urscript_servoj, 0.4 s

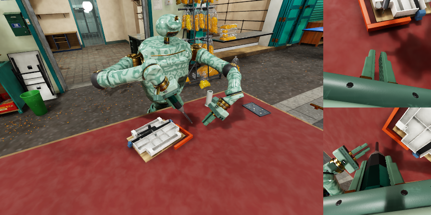R joints 106 50 -77 100 132 -89 -74, 562 -157 219, 13 51 -85, -46 -73 -51, 33. L joints 91 20 -82 67 136 -81 139, 594 2 71, -16 -62 -77, -98 22 2, 9. Torso joints 201. Base. Camera 1079 -452 598, -77 32 -55, 41 91 -5
servoj([1.8438, 0.8705, -1.3409, 1.7493, 2.3107, -1.5477, -1.2870]) # right
rq_move(178) # right
servoj([1.5927, 0.3419, -1.4385, 1.1655, 2.3684, -1.4161, 2.4347]) # left
rq_move(233) # left
set_torso([0.201])
set_base([0.000, 0.000, 0.0000])

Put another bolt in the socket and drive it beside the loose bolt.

servoj([1.9725, 0.7700, -1.4455, 1.6877, 2.3676, -1.7600, -1.1361]) # right
rq_move(255) # right
servoj([1.6342, 0.5123, -1.4852, 1.2255, 2.3714, -1.5267, 2.5009]) # left
set_base([0.000, 0.000, -0.0001])
